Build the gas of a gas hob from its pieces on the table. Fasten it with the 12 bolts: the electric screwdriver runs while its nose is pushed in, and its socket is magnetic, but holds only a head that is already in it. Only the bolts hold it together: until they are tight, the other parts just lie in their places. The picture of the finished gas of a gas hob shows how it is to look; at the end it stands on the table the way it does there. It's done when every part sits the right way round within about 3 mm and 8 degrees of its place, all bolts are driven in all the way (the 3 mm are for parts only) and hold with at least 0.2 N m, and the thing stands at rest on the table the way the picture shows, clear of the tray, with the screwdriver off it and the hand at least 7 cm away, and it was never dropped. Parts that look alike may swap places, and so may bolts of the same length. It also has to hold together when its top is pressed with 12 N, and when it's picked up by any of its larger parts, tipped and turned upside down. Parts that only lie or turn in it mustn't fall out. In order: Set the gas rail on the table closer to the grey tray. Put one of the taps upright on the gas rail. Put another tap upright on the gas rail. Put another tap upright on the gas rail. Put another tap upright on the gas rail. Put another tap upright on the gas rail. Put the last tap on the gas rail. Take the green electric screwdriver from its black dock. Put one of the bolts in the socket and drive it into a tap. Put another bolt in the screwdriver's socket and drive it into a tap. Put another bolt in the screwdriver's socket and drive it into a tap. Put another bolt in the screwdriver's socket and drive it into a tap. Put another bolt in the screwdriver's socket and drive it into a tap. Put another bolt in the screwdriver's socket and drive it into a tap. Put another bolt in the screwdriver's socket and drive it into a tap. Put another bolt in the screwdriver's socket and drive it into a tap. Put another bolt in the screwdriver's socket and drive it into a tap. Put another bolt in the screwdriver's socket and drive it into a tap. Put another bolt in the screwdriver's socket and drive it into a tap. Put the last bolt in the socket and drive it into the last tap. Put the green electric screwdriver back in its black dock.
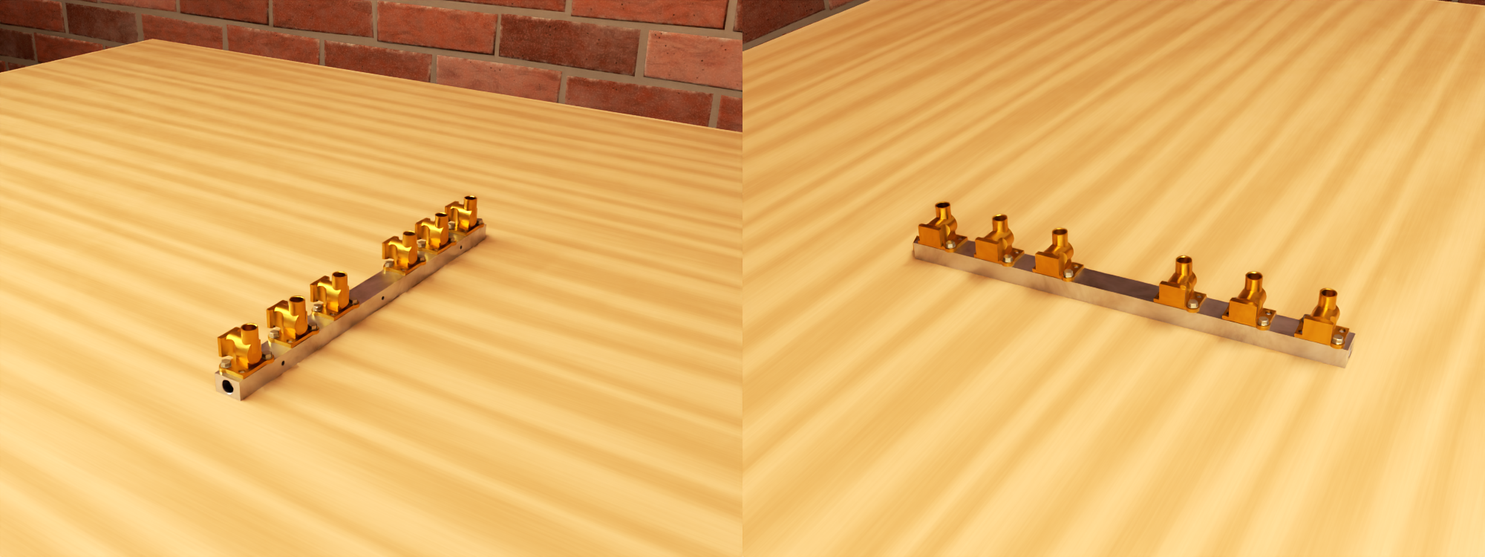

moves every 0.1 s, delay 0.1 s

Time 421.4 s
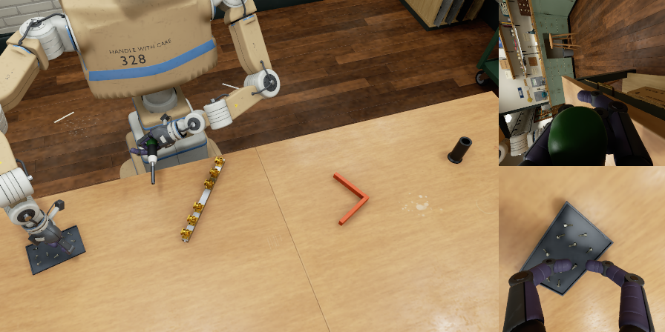C554 R365776379505600501591496460017t500479630i500513631e341688425 L406765459410542487541591508000t500501640i500519572e509738506

R495499495t500509495i500484490e511503498 Li500471446e503505496
Rt500510495i500486491e506502498 L501498502499500499500i500470449e503505496
Rt500507498i500494497 Li500470448
Rt500500504i500511507 L501498501i500471446
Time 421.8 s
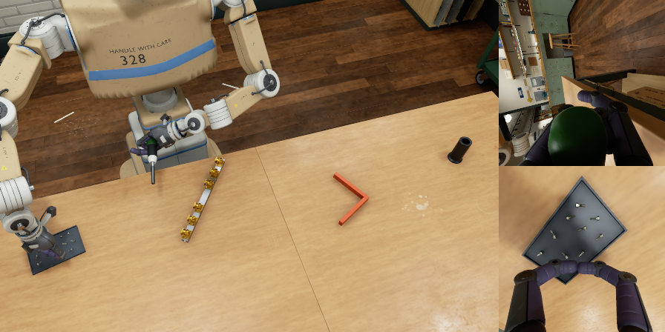C554 R361777375500600501594500465000t500487626i500501624e346689424 L406765459410542487541591508000t500501640i500519572e509739507

Rt500500503 Li500470449
Rt500499503i500510505 Li500470448
Rt500500501 Li500471447
Li500470449
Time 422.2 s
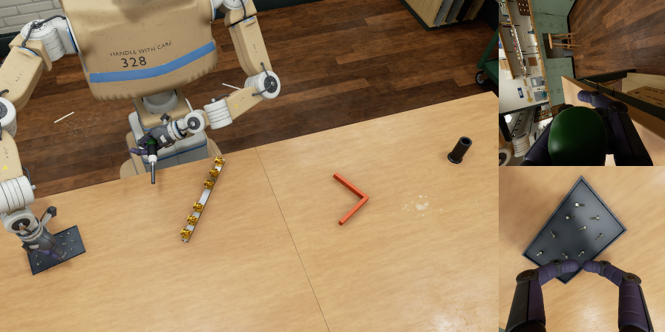C554 R361777375500600501594500465006t500487629i500510630e346689424 L406765459410542487542591508000t500501640i500519572e509740506

Li500470448
Li500471447
Li500470449
Li500470448
Li500471447
Li500470449
Li500470448
Li500471447
Li500470449
Li500470448
Li499471447
Li500470449
Li500470448
Li499471447
Li500470449
Li500470448
Li499471447
Li500470449
Li500470448
Li499471447
Li500470449
Li500470448
Li499471447
Li500470449
Li500470448
Li499471447
Li500470449
Li500470448
Li499471447
Li500470449
Li500470448
Li499471447
Li500470449
Li500470448
Rt500503500i500498500 Li499471447
R500501502500503500500t500505500i500495500 Li500470449
R500505502500507500500t500505500 Li500470448
R500507503500508500500t500504500i500495500 Li499471447
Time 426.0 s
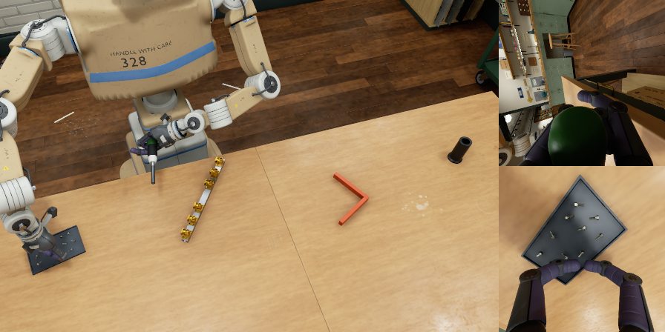C554 R361778375500600501593500462002t500491630i500509630e346689424 L406765459410542487542591508000t500501640i500519572e509740506

R500507503500506500500t500504500i500496500 Li500470449
R500506503500503500500t500501499i500497498 Li500470448
R501504504t500503497i500494496 Li499471447
R501501507t500505496i500491494 Li500470449
